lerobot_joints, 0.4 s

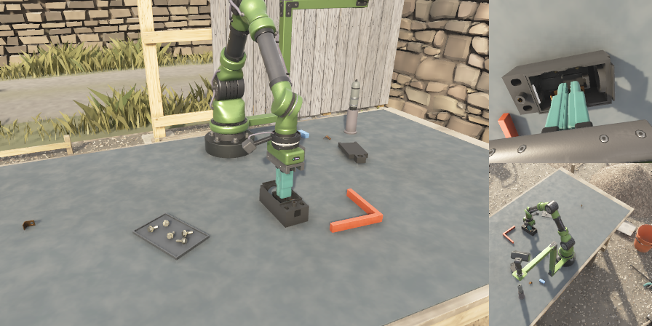R joints 2 30 1 107 -13 50 -106, 410 -7 46, 1 1 -100, -100 -4 -1, 4. Camera 1104 -386 493, -84 33 -43, 37 93 -1
{"j1.pos": 2.0, "j2.pos": 29.6, "j3.pos": 1.0, "j4.pos": 107.4, "j5.pos": -13.1, "j6.pos": 49.7, "j7.pos": -106.3, "grip.pos": 5}

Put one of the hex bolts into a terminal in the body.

{"j1.pos": 1.4, "j2.pos": 25.7, "j3.pos": -0.5, "j4.pos": 105.4, "j5.pos": -14.2, "j6.pos": 56.6, "j7.pos": -103.0, "grip.pos": 26}
